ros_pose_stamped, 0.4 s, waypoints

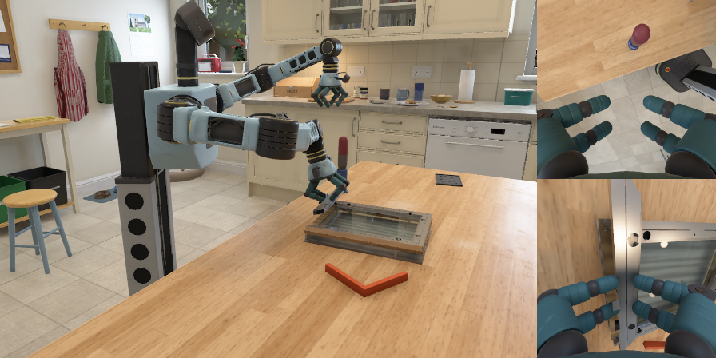R 484 -81 67, 30 -13 -94, 86 -38 33, 15, tips 19 -16 108, 19 15 109, -19 15 109, -19 -16 108. L 514 326 301, 0 0 -100, -76 -64 0, 35, tips 19 26 110, 19 -25 110, -19 -25 110, -19 25 110. Base. Camera 345 -1257 485, -4 96 -28, 100 4 -1
right_pose: {position: {x: 0.4842, y: -0.0813, z: 0.0671}, orientation: {x: 0.826, y: 0.538, z: 0.093, w: 0.139}}
right_gripper: {position: 0.0145}
right_thumb: {thumb_x: 0.0185, thumb_y: -0.0162, thumb_z: 0.1080}
right_index: {index_x: 0.0186, index_y: 0.0146, index_z: 0.1085}
right_middle: {middle_x: -0.0186, middle_y: 0.0146, middle_z: 0.1086}
right_ring: {ring_x: -0.0186, ring_y: -0.0161, ring_z: 0.1082}
left_pose: {position: {x: 0.5135, y: 0.3255, z: 0.3012}, orientation: {x: 0.907, y: -0.422, z: 0.002, w: 0.001}}
left_gripper: {position: 0.0350}
left_thumb: {thumb_x: 0.0186, thumb_y: 0.0257, thumb_z: 0.1100}
left_index: {index_x: 0.0186, index_y: -0.0255, index_z: 0.1097}
left_middle: {middle_x: -0.0186, middle_y: -0.0252, middle_z: 0.1098}
left_ring: {ring_x: -0.0186, ring_y: 0.0255, ring_z: 0.1098}
base: {forward: 0.0000, left: 0.0000, turn_left: 0.000}

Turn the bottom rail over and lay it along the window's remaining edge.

right_pose: {position: {x: 0.4634, y: -0.1055, z: 0.0573}, orientation: {x: 0.828, y: 0.536, z: 0.086, w: 0.139}}
right_gripper: {position: 0.0003}
right_thumb: {thumb_x: 0.0185, thumb_y: -0.0120, thumb_z: 0.1057}
right_index: {index_x: 0.0186, index_y: 0.0049, index_z: 0.1010}
right_middle: {middle_x: -0.0186, middle_y: 0.0050, middle_z: 0.1011}
right_ring: {ring_x: -0.0186, ring_y: -0.0077, ring_z: 0.1035}
left_pose: {position: {x: 0.5135, y: 0.3254, z: 0.3013}, orientation: {x: 0.907, y: -0.422, z: 0.001, w: 0.001}}
left_gripper: {position: 0.0351}
left_thumb: {thumb_x: 0.0186, thumb_y: 0.0251, thumb_z: 0.1100}
left_index: {index_x: 0.0186, index_y: -0.0259, index_z: 0.1098}
left_middle: {middle_x: -0.0186, middle_y: -0.0250, middle_z: 0.1097}
left_ring: {ring_x: -0.0186, ring_y: 0.0262, ring_z: 0.1099}
